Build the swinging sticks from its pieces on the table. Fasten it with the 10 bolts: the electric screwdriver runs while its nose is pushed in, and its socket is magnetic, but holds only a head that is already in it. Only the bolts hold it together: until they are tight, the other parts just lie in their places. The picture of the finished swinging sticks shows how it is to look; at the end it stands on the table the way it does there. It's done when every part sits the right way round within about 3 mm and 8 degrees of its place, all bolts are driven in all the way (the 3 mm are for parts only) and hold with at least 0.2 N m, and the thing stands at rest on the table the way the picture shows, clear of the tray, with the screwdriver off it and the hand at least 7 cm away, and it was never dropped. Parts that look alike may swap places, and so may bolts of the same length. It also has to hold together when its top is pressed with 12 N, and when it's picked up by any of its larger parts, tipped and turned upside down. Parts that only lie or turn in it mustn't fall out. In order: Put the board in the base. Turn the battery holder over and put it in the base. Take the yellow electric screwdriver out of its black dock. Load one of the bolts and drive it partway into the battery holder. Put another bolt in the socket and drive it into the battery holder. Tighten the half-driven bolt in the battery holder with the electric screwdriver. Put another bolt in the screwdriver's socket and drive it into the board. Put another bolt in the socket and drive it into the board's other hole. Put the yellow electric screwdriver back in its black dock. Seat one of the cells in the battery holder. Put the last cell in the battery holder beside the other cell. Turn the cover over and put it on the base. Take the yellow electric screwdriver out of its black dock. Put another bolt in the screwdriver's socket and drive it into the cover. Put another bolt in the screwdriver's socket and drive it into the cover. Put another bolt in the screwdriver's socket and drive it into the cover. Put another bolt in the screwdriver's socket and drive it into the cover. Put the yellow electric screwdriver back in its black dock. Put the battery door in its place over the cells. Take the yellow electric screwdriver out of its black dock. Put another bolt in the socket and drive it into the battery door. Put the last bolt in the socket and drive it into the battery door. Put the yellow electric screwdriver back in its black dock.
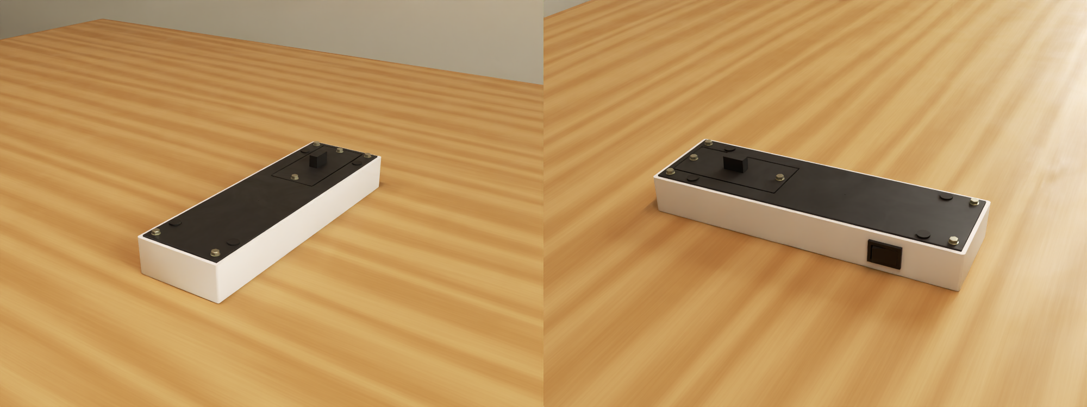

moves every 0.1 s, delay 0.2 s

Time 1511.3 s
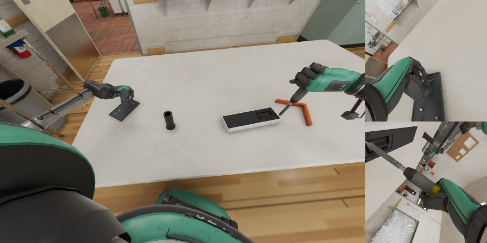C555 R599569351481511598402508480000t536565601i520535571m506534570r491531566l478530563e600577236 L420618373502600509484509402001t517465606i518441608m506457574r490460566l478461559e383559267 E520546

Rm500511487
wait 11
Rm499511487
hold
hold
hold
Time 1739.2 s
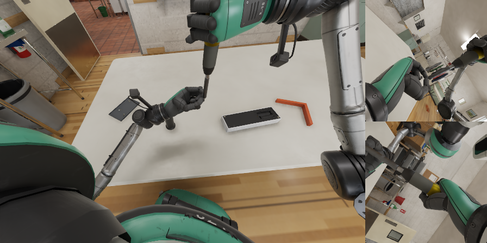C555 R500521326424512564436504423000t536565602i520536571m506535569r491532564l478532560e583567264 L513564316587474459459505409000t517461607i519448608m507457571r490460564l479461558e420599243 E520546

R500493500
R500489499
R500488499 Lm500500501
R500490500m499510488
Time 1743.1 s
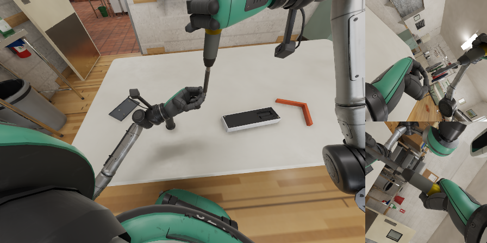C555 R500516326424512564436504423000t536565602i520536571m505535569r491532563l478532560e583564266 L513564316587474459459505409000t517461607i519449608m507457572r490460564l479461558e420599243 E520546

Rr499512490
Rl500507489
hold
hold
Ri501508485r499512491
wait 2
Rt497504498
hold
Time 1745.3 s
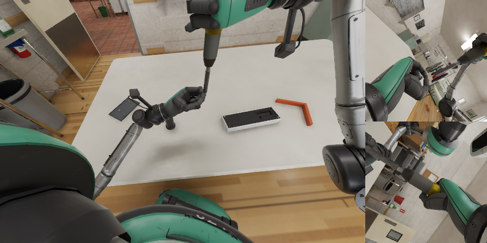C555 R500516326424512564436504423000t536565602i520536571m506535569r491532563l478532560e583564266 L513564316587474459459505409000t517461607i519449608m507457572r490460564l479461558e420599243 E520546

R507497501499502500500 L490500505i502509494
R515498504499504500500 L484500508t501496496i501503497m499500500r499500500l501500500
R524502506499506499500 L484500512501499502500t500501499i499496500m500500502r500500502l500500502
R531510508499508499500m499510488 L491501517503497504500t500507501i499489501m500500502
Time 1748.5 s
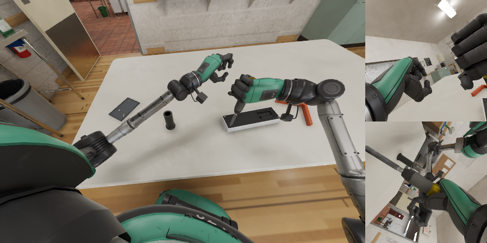C555 R538568337449514585415503448000t536565602i520536571m506535569r491532563l478532560e592586233 L541568359581545537467588465004t518467606i518439607m506457574r490459566l478461560e425586288 E520546

L502499497518505506500
Rr499512492 L501499497518505505500
Rm500510488 L501500496518505505500
L501500496518506506500
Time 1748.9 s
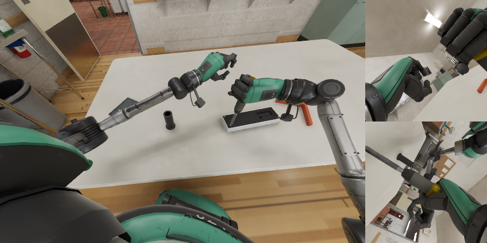C555 R538568337449514585415503448000t536565602i520536571m505535569r491532563l478532560e592586233 L542567359580542544460591486004t518467606i518439607m506457574r490459566l478461560e420576296 E520546

L500500495518507506500
Rr499511490 L498501495517507506500
Rt498504498 L496502494516508506500
L496502493516508506500
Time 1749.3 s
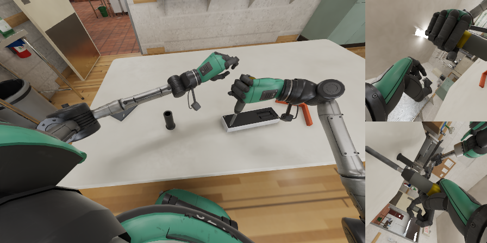C555 R538568337449514585415503448000t536565602i520536571m505535569r491533565l478532560e592586233 L542567358580536548453587512004t518467606i518439607m506457574r490459566l478461560e417567302 E520546

L496502494516509507500
Rr500511489 L495503494516509507500
L492502495515509507500
L490503494514510508500
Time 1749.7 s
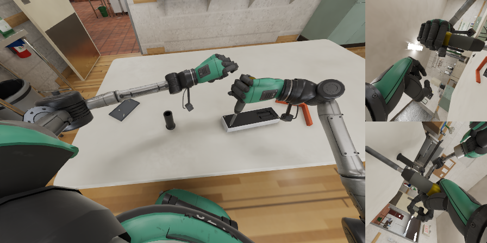C555 R538568337449514585415503448000t536565602i520536571m505535569r491533565l478532560e592586233 L541568355583532547448576540004t518467606i518439607m506457574r490459566l478461560e415559305 E520546

Rr499511489 L487502495514511508500
L486503495514511509500
L485503494514511509500
L484504496514511509500
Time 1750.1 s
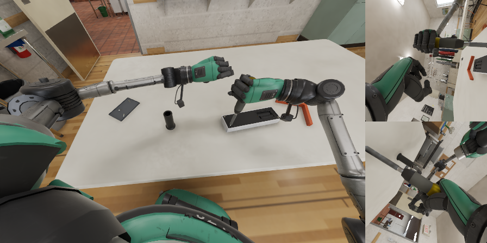C555 R538568337449514585415503448000t536565602i520536571m505535569r491532564l478532559e592586233 L537570353585531542448560561004t518467606i518439607m506457574r490459566l478461560e413551308 E520546

L481505497513512510500
Rm501510488 L478506498512512510500
L475507498511512511500
L473509499510512512500
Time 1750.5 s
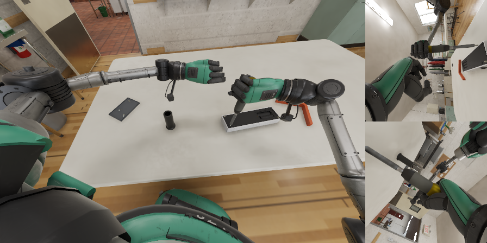C555 R538568337449514585415503448000t536565602i520536571m505535569r491532564l478532559e592586233 L530572350587534535453539579004t518467606i518439607m506457574r490459566l478461560e411544309 E520546

Rt498505497m500510488r499511488 L471509500509512512500
L469510501509512512500e497485500
L467511502509512512500
L464513503508512513500
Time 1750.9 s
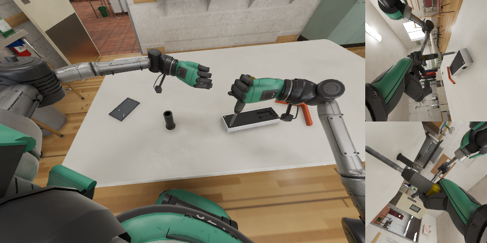C555 R538568337449514585415503448000t536565602i520536571m506535569r491532564l478532559e592586233 L519576350586543526462520590004t518467606i518439607m506457574r490459566l478461560e409538308 E520546

L460516504507512514500
L457517505506511515500
L455518505506511515500
L455517505506511515500
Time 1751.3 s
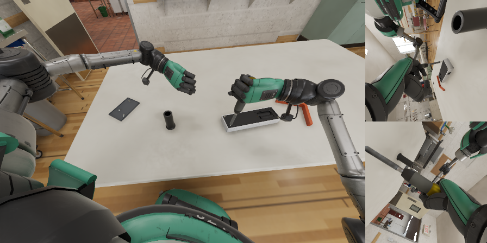C555 R538568337449514585415503448000t536565602i520536571m506535569r491532564l478532559e592586233 L504582351581555518476504597004t518467606i518439607m506457574r490459566l478461560e407534308 E520546

L454516506505511515500
Rm499510488 L453514506503510516500e500492500
L452512506502509516500
Rl501508489 L452509506502508515500
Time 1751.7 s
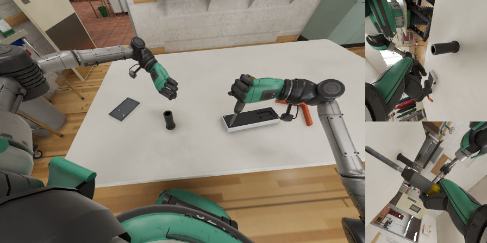C555 R538568337449514585415503448000t536565602i520536571m506535569r491532564l478532559e592586233 L486589353571570512491492599004t518467606i518439607m506457574r490459566l478461560e406532307 E520546

Rr498510488 L451507506501507515500
L451507506501507515500
Rm500510488 L452508506501507515500
Rr499511489 L453511505501506515500e501496501
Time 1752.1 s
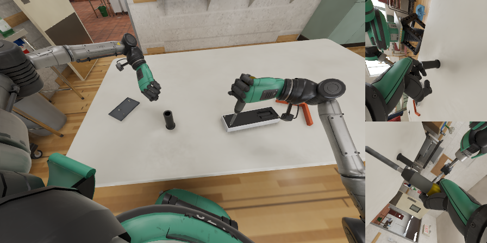C555 R538568337449514585415503448000t536565602i520536571m505535569r491532564l478532559e592586233 L468593355558581507503489599004t518467606i518439607m506457574r490459566l478461560e405529306 E520546

L454514504500505515500
Rl500507489 L455518504499504515500
Rr499511490 L456521503498503515500
L457524502498503514500
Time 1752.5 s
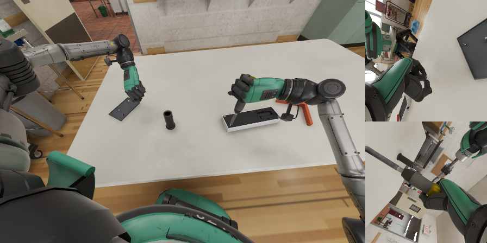C555 R538568337449514585415503448000t536565602i520536571m505535569r491532563l478532559e592586233 L445598357538592503515491598004t518467606i518439607m506457574r490459566l478461560e405528306 E520546

L457525502498503514500
L457525502499503514500
L459523502499502513500
L463521502499502512500
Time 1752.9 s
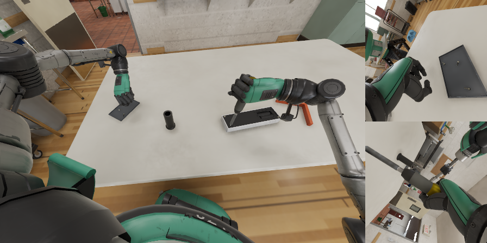C555 R538568337449514585415503448000t536565602i520536571m505535569r491532563l478532559e592586233 L426608358520598499520497598004t518467606i518439607m506457574r490459566l478461560e407531307 E520546

Rr499512491 L470517502499502510500
L479512501499502507500
Rl500507489 L488507500500501505500
hold
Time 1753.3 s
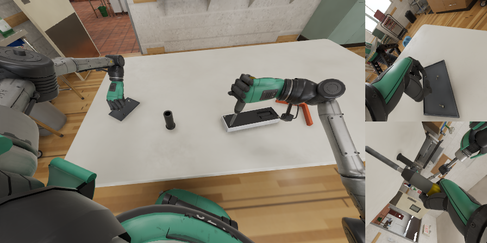C555 R538568337449514585415503448000t536565602i520536571m505535569r491532563l478532559e592586233 L410616359503600497523503597004t518467606i518439607m506457574r490459566l478461560e411535309 E520546

hold
hold
hold
hold
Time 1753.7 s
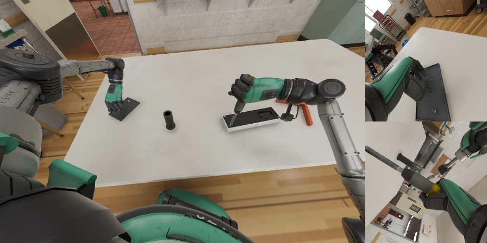C555 R538568337449514585415503448000t536565602i520536571m505535569r491532563l478532559e592586233 L407618359499600496523504597004t518467606i518439607m506457574r490459566l478461560e412537310 E520546

Rm501510488
hold
hold
Rm500510488
hold
Rr499512491
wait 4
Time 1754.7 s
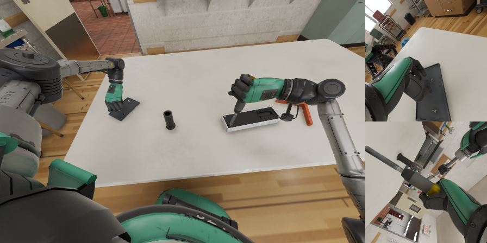C555 R538568337449514585415503448000t536565602i520536571m506535569r491532563l478532559e592586233 L407618359499600497523504597004t518467606i518439607m506457574r490459566l478461560e412537310 E520546

Ri501508485
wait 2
Rm499510488
hold
Rl500507490
Ri502508485
hold
Rt498504498r499512491
Rm500510488
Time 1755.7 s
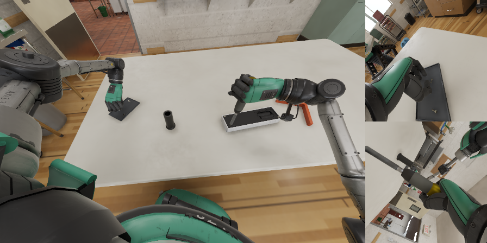C555 R538568337449514585415503448000t536565602i520536571m505535569r491532563l478532560e592586233 L407618359499600496523504597004t518467606i518439607m506457574r490459566l478461560e412537310 E520546

hold
Rl500507489
hold
hold
hold
Rt498504497
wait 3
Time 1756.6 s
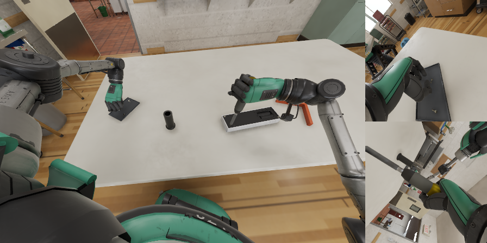C555 R538568337449514585415503448000t536565602i520536571m505535569r491532563l478532559e592586233 L407618359499600496523504597004t518467606i518439607m506457574r490459566l478461560e412537310 E520546

Rm501510488
hold
hold
hold
Rm500510488
hold
Rt498504499
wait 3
Rt498504497
hold
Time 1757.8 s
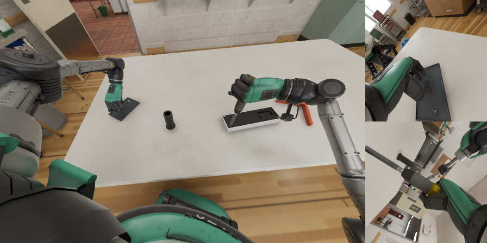C555 R538568337449514585415503448000t536565603i520536571m506535569r491532563l478532559e592586233 L407618359499600496523504597004t518467606i518439607m506457574r490459566l478461560e412537310 E520546

hold
Rm499510488
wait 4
Rm500510488
Rl500507488
hold
hold
hold
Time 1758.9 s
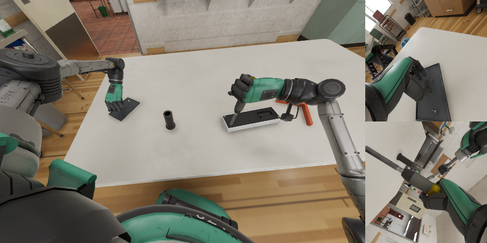C555 R538568337449514585415503448000t536565602i520536571m505535569r491532563l478532559e592586233 L407618359499600496523504597004t518467606i518439607m506457574r490459566l478461560e412537310 E520546

Rt498504498
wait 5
Rm501510488
hold
hold
hold
Rm500510488
hold
hold
hold
hold
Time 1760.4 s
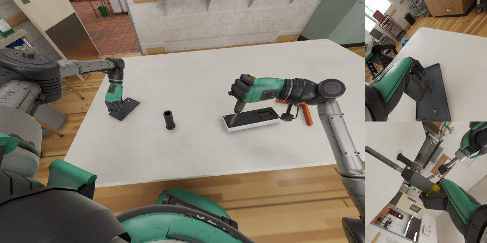C555 R538568337449514585415503448000t536565602i520536571m506535569r491532563l478532559e592586233 L407618359499600496523504597004t518467606i518439607m506457574r490459566l478461560e412537310 E520546

hold
hold
hold
Rm499510488
hold
Rt498505497
hold
hold
Rm500510488
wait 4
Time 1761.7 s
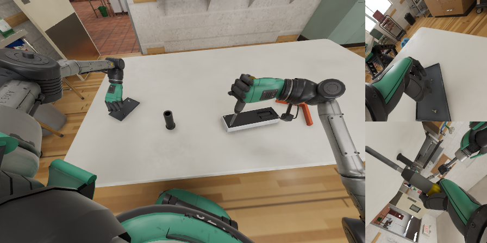C555 R538568337449514585415503448000t536565602i520536571m505535569r491532563l478532559e592586233 L407618359499600496523504597004t518467606i518439607m506457574r490459566l478461560e412537310 E520546

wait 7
Rl501507489
Rm501510488
hold
hold
hold
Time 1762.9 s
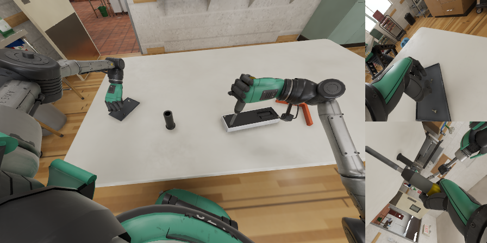C555 R538568337449514585415503448000t536565602i520536571m506535569r491532563l478532559e592586233 L407618359499600496523504597004t518467606i518439607m506457574r490459566l478461560e412537310 E520546

Rm500510488
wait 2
Rl500507489
hold
Rt497504498
hold
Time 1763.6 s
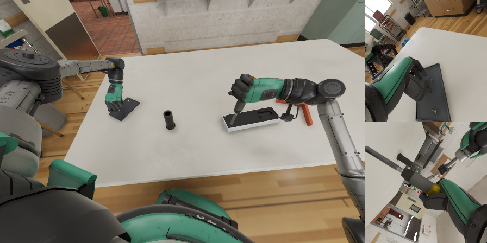C555 R538568337449514585415503448000t536565602i520536571m506535569r491532563l478532559e592586233 L407618359499600496523504597004t518467606i518439607m506457574r490459566l478461560e412537310 E520546

hold
Rm499510488r498512491
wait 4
Rt498504497m500510488r499512491
hold
hold
hold
Rt498504498l500507489
